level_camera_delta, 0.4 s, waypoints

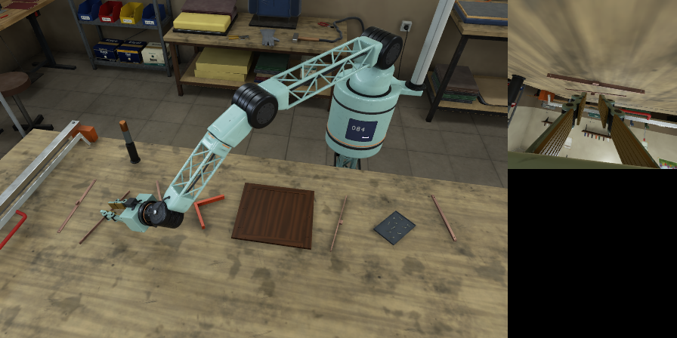R -574 1054 843, -82 41 40, -42 4 -90, 32. Base. Camera 1120, 0 70 71, 100 0 0

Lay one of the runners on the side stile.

R484540505497498507500 B500500500
